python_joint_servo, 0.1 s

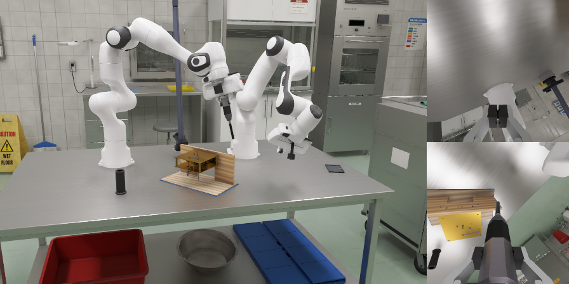R joints 32 -2 28 120 -13 46 -67, 376 144 370, 30 15 -94, 66 68 32, 33. L joints -77 29 65 133 -13 73 -6, 438 409 140, -55 -29 -78, -2 -93 36, 2. Camera 2079 -364 663, -93 25 -26, 25 97 2
right.servo_j([0.555, -0.029, 0.489, 2.090, -0.230, 0.802, -1.163])
right.gripper.move(0.033)
left.servo_j([-1.340, 0.502, 1.133, 2.316, -0.227, 1.278, -0.097])
left.gripper.move(0.002)

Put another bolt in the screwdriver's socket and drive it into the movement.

right.servo_j([0.596, 0.075, 0.529, 1.977, -0.388, 0.790, -1.006])
right.gripper.move(0.000)
left.servo_j([-1.199, 0.503, 1.081, 2.247, -0.113, 1.368, 0.185])
left.gripper.move(0.000)
